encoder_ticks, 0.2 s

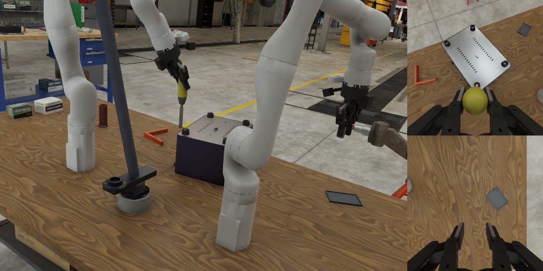R joints -22 12 1 96 0 72 102, 420 -481 291, 0 0 -100, 98 -20 0, 40. L joints 19 -14 -39 115 10 51 -39, 276 55 348, 46 -21 -87, -40 -91 0, 34. Camera -730 -706 627, 79 51 -35, 57 -82 10
1795,2189,2057,3136,2047,2866,3206,40,2259,1888,1608,3360,2160,2624,1604,34

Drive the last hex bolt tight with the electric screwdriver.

1795,2190,2057,3134,2046,2869,3207,40,2260,1883,1608,3377,2157,2612,1601,0
